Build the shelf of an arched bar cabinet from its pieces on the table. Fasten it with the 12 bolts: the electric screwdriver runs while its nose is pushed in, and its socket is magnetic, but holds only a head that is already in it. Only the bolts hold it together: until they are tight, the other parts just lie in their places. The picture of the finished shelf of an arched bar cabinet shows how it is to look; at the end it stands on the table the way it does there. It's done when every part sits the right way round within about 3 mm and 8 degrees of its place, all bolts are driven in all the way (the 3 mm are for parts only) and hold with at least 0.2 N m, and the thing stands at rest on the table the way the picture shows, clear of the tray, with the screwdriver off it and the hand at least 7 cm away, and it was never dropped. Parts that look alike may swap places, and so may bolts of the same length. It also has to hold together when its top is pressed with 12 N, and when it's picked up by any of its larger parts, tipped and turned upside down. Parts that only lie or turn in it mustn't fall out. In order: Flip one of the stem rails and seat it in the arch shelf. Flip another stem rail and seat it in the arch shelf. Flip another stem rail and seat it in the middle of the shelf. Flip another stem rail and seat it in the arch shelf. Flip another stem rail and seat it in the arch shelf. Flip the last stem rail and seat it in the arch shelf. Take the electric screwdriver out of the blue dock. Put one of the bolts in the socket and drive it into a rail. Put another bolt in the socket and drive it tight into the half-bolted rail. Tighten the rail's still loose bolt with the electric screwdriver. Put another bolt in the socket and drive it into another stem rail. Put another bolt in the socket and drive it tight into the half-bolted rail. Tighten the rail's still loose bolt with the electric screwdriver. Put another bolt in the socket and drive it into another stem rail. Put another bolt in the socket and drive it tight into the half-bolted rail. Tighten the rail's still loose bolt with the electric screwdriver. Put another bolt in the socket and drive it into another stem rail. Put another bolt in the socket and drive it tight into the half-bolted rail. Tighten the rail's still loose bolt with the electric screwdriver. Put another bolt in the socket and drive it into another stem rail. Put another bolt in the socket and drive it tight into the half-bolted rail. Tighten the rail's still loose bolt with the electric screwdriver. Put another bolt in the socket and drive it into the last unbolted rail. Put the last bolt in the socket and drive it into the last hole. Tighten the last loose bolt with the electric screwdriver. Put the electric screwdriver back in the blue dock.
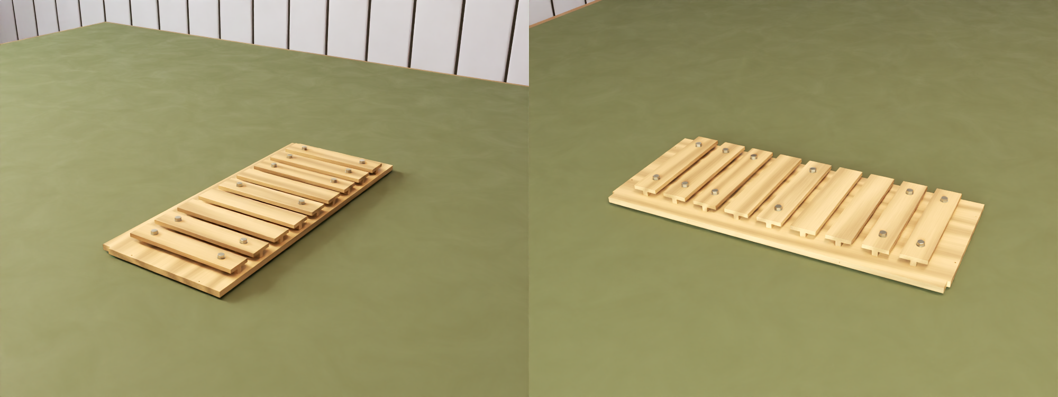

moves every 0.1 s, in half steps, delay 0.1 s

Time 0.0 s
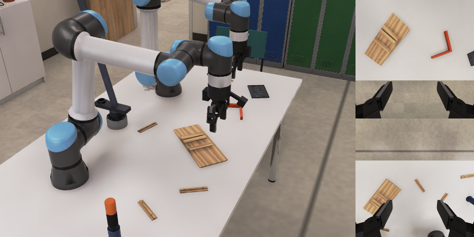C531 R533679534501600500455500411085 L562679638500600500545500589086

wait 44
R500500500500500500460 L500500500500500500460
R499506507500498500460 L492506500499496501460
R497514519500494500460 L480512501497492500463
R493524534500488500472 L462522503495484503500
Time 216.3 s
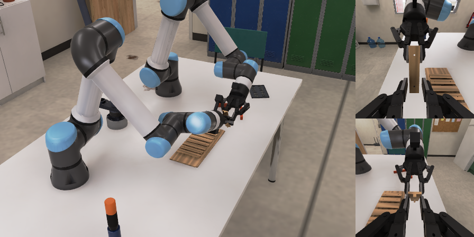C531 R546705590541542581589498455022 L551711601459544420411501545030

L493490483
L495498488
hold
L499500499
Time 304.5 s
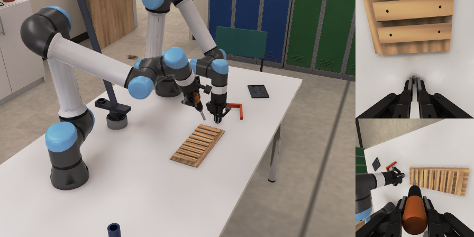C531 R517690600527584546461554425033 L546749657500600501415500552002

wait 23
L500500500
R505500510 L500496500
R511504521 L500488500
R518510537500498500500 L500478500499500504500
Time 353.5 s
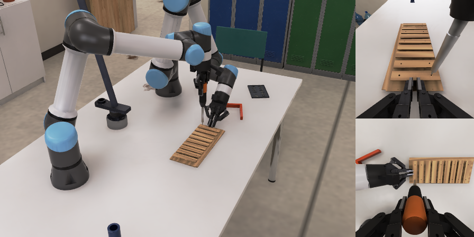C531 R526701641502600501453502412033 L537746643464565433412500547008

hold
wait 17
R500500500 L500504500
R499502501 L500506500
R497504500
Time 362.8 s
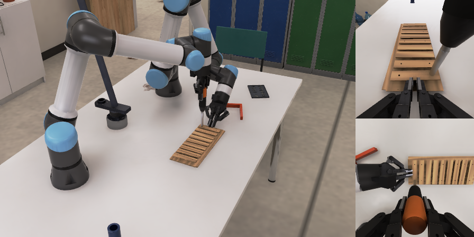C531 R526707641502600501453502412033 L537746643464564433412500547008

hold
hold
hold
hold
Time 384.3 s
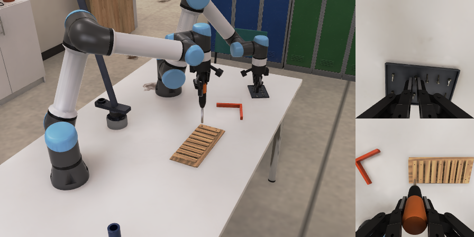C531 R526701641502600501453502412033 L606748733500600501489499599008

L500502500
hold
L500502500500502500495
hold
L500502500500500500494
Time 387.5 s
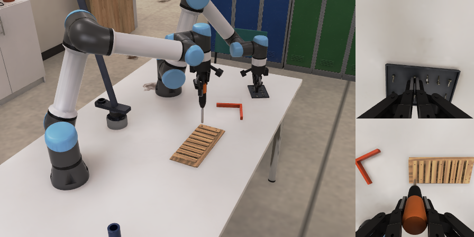C531 R526701641503600502453503412033 L606748733500600500489500599002

R529494483550502477500 L495478493499496501500
R534492480558500469500 L486474482495492503500
R531490480551498470500 L474472466488488505500
R522494485534498477500 L462478450482482508500
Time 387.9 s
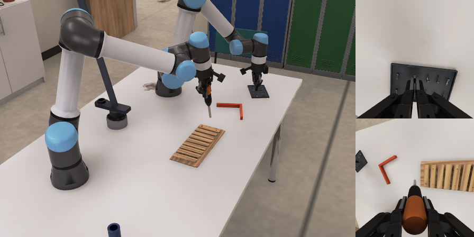C531 R532701638518593533455537419033 L604744731500600499486501599002

R512496492518498486500 L450488433478474513500
R504498498507500495500 L441498423475470516500
L437500417474468517500
L434502414474468520500
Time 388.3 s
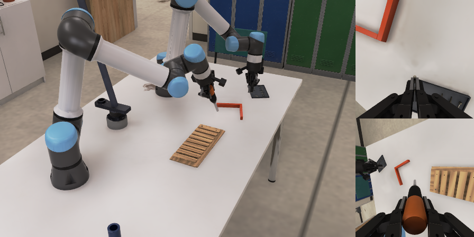C531 R535700635527584547461554426033 L594741718494598484468513594002

L433502416474470523500
L430504419473470524500
L433502419476470527500
L435502417477470528500
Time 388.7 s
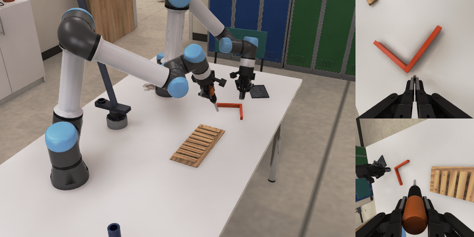C531 R535700636527584547461554426033 L579742700485592464445522581002

L435500417479472529500
L433500416479472532500
L433500413481474534500
L433500413482476535500
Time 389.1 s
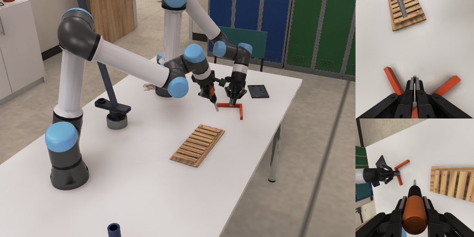C531 R535700635527584547461554426033 L565742682475582448425518563002

L442498421485480532500
L451494432487484529500
L460488448491490522500
L468486463492494515500
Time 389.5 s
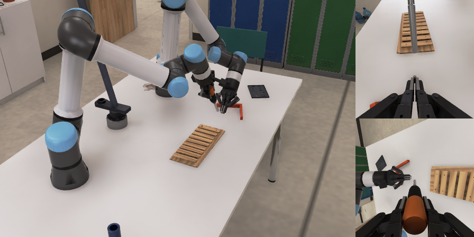C531 R535700635527584547461554426033 L552741665466569436414504550002

L483486480496496507500
L492490491
hold
hold
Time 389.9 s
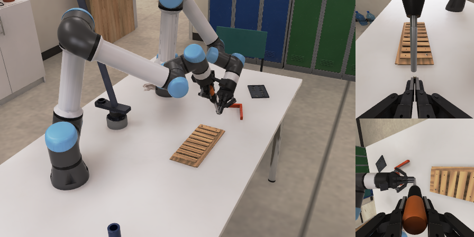C531 R535700635527584547461554426033 L548738660464565433412500547002

hold
L501500499
hold
L500500500
hold
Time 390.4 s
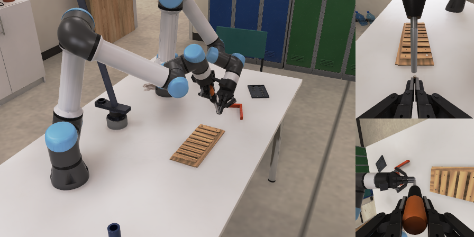C531 R535700635527584547461554426033 L548738660464565433412500547002

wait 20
L500498500
L501496499
L501492496
L500488494
L498488493
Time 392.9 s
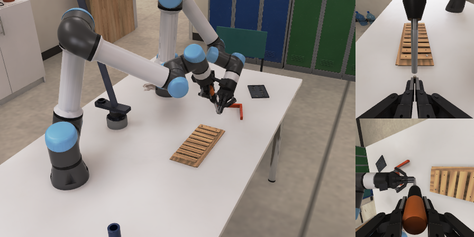C531 R535700635527584547461554426033 L548738660464565433412500547002

L498490493
L497492495
L498492496
L498492496
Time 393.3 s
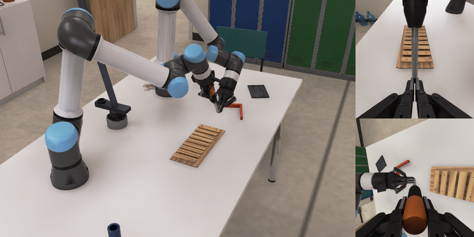C531 R535700635528584547461554426033 L547735658464565433412500547002

R500500500 L498492496
hold
hold
L499500499
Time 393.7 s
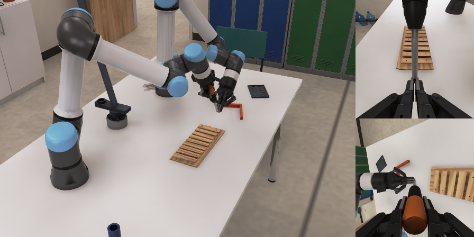C531 R535699635527584547461554426033 L547734658464565433412500547002

L500502500
L501502501
L500504503
hold
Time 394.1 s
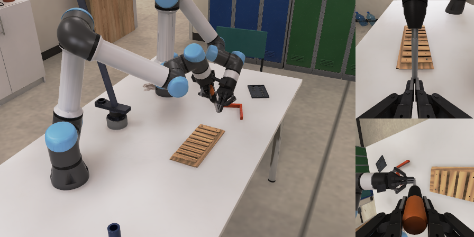C531 R535700635528584547461554426033 L547735658464565433412500547002

hold
hold
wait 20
L500502500500500500514
L500502500500500500508
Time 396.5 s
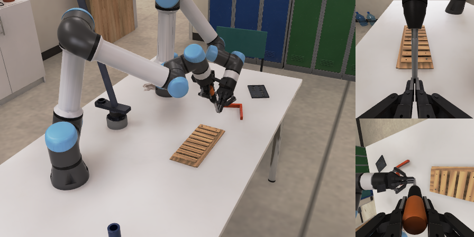C531 R535700635527584547461554426033 L547735658464565433412500547002

L500500500
hold
hold
hold
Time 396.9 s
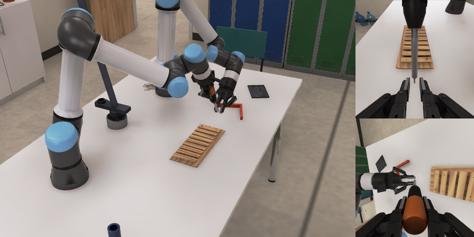C531 R535700635527584547461554426033 L547735658464565433412500547020

hold
hold
hold
hold
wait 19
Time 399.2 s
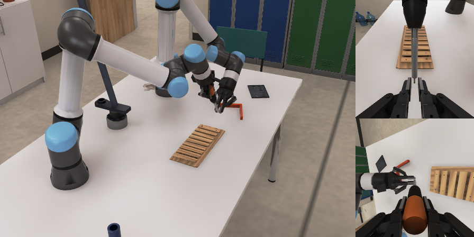C531 R535700635527584547461554426033 L547735658464565433412500547014

hold
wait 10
R499496499 L501500501
R499494499 L503500503
R497490497 L503498505
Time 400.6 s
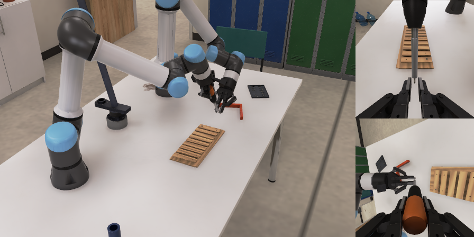C531 R534700635527584547461554426033 L547735658464565433412500547014

R497486495 L505496507
R501484493493500505500 L501498501
R507484493485502511500 L494504489500500500495
R514484494471502517500 L482512473
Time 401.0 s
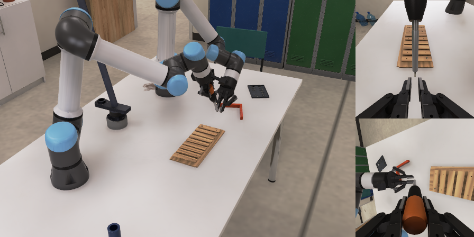C531 R534697634526585545460553425033 L548735659464565433412500547014

R522484493459502525500 L471520455
R527490497453500525500 L465528447
R527500500454498521500 L463532445
R521512500463496515500 L469530454
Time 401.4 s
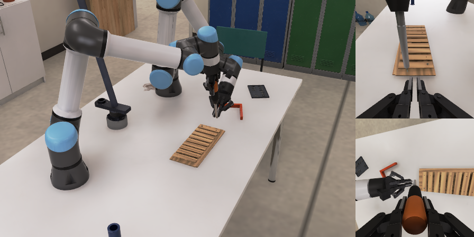C531 R539695633511597520453523415033 L542739651464565434412499548008

R516518501475498510500 L477530466
R508518500488498505500 L488524481
R503518500 L494518492
R500510500 L499512499
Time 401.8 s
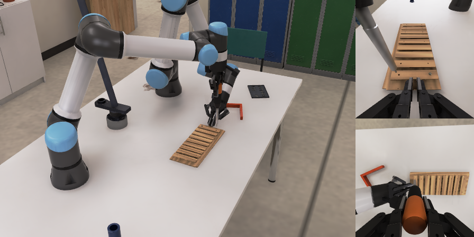C531 R542698633502600501453502412033 L537745643464565434412499547008

R500504500 L500506500
L500506500
hold
hold
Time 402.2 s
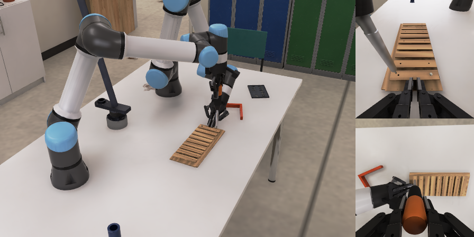C531 R542700633503600501453502412033 L537746643464565433412500547008

hold
hold
hold
hold
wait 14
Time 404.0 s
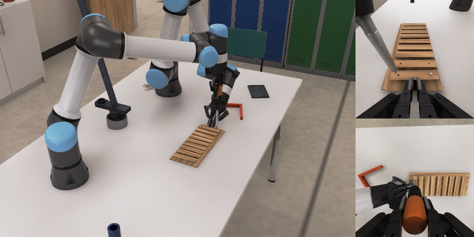C531 R542700633503600501453502412033 L537746643464565433412500547008

hold
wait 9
R500500500
R499504501
R497508500
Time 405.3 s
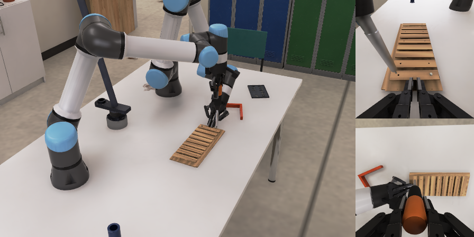C531 R542700633503600501453502412033 L537746643464565433412500547008

R497510500
R500510500
R500508500
R499506499
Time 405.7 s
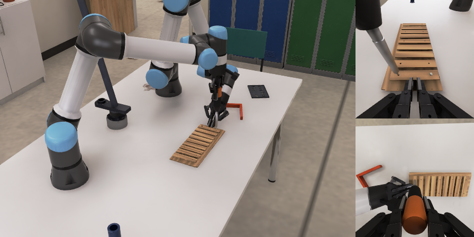C531 R542702633503600501453502412033 L537746643464565433412500547008

R499504499
R500504500
R500502500
hold
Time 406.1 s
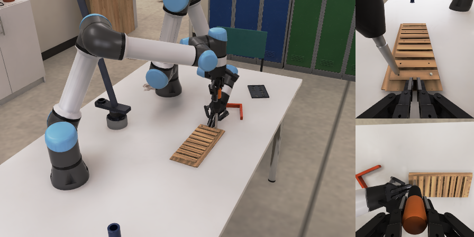C531 R542704633503600501453502412033 L537746643464565433412500547008

hold
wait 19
R500500500
hold
R501502501
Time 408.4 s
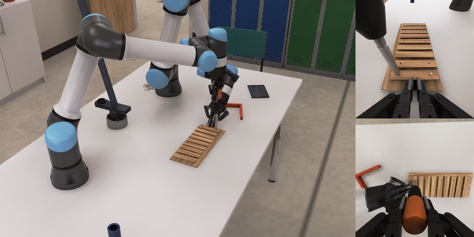C531 R542704633503600501453502412033 L537746643464565433412500547008

hold
R500500500
hold
R500500500
R500502500
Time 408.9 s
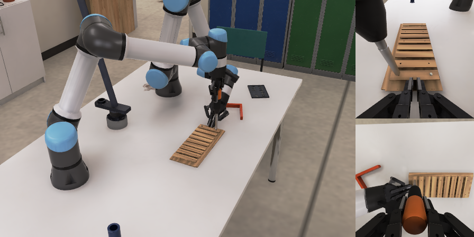C531 R542705633503600501453502412033 L537746643464565433412500547008

R500504500
R500504500
R499502501
R496502502
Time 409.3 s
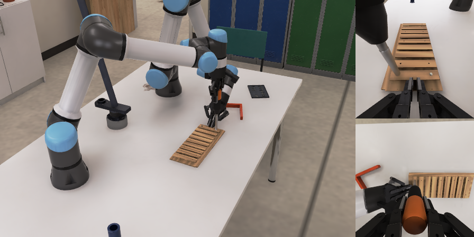C531 R542706633502600500453502412033 L537746643464565433412500547008

R497502497500500500500
R500502494
R503502494
R505502497
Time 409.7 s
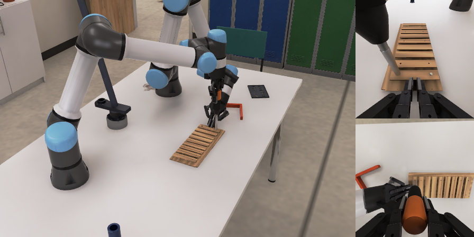C531 R541706632503600501453502412033 L537746643464565433412500547008

R506502500
R504502501
R502502504
R499502504
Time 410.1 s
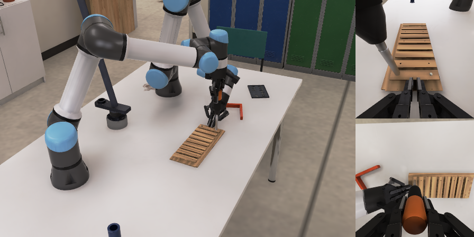C531 R542706632502600501453502412033 L537746643464565433412500547008

R497502503
R496502502
R497502500
R499502499
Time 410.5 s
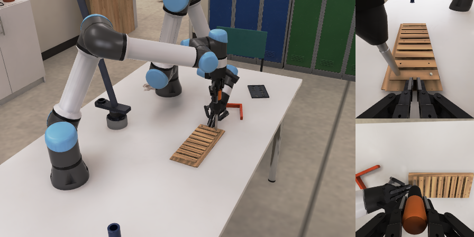C531 R542706633502600500453501412033 L537746643464565433412500547008

R500502497
R501502499
hold
R501502501
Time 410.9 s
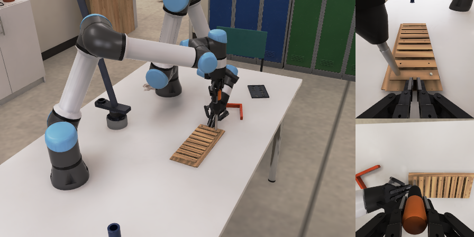C531 R542706633502600501453502412033 L537746643464565433412500547008

R501504501
hold
R500504500
R500506500
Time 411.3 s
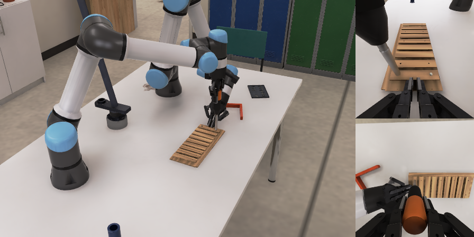C531 R542706633502600500453501412033 L537746643464565433412500547008

hold
R500506500
R500506500
R500508500
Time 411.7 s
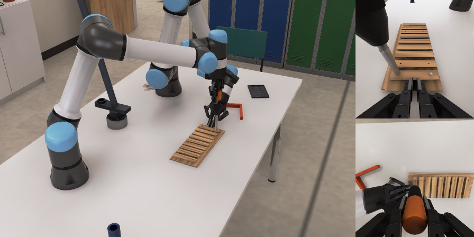C531 R542706633502600501453502412033 L537746643464565433412500547008

hold
hold
R500508500
hold
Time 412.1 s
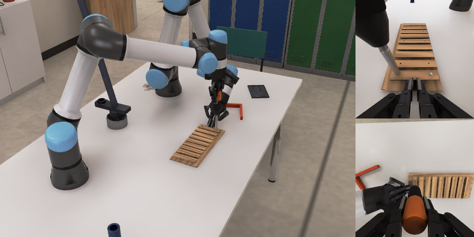C531 R542706633502600501453502412033 L537746643464565433412500547008

R500508500
R500510500
hold
R500510500
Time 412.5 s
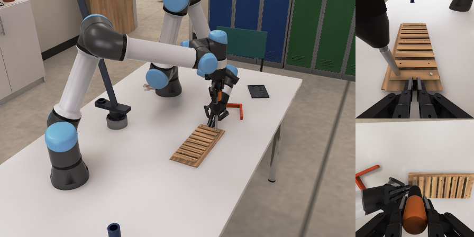C531 R542707633502600501453501412033 L537746643464565433412500547008

R500510500
R500510500
R500512500
hold
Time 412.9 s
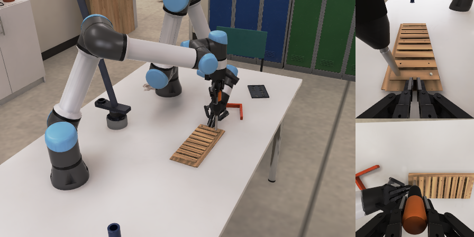C531 R542707633502600500453501412033 L537746643464565433412500547008

hold
R500512500
hold
hold
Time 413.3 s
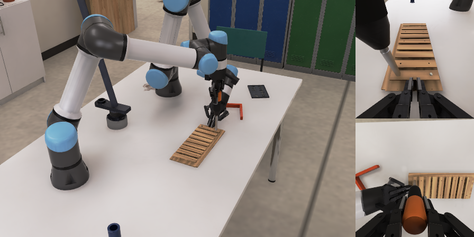C531 R542707633502600500453501412033 L537746643464565433412500547008

hold
hold
hold
hold
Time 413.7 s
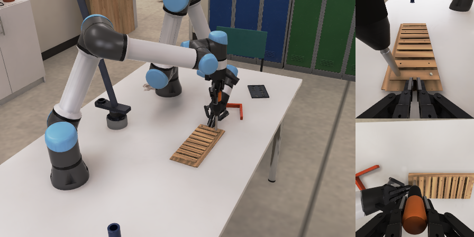C531 R542707633502600500453501412033 L537746643464565433412500547008

hold
hold
hold
hold
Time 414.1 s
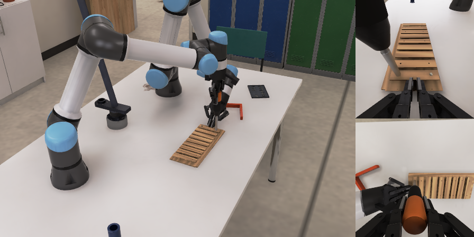C531 R542708633502600500453501412033 L537746643464565433412500547008

hold
hold
hold
hold
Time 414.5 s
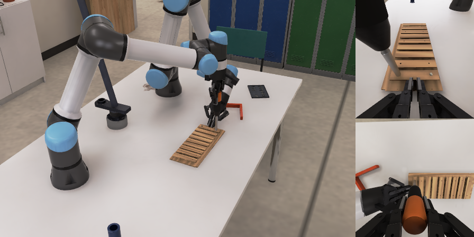C531 R542708633502600500453501412033 L537746643464565433412500547008

hold
hold
hold
hold
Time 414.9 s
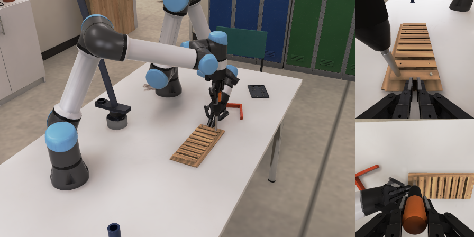C531 R542708633502600500453501412033 L537746643464565433412500547008

hold
hold
hold
hold
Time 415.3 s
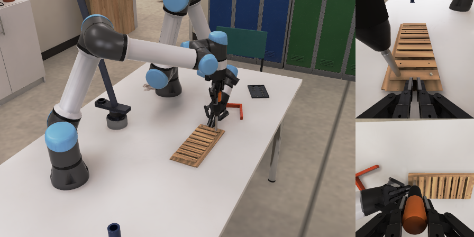C531 R542708633502600500453501412033 L537746643464565433412500547008

hold
hold
hold
hold
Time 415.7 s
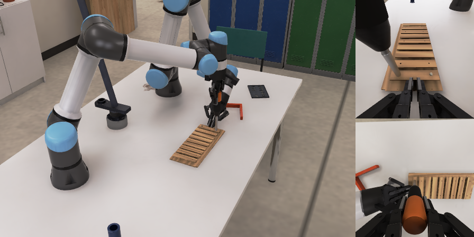C531 R542708633502600500453501412033 L537746643464565433412500547008

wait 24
R500504500
R500502500
R499498499
R497492500
